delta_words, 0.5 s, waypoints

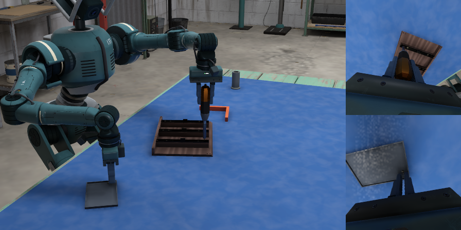R -204 723 1296, 0 100 1, -16 -1 99, 8. L 106 557 1548, -1 100 1, -100 -1 -4, 32. Base. Camera 747, -1 37 93, 100 1 0

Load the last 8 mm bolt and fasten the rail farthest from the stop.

R right 1 down 8 tipnear 1 open 1 L left 1 down 6 tipnear 1 close 31 B500500500
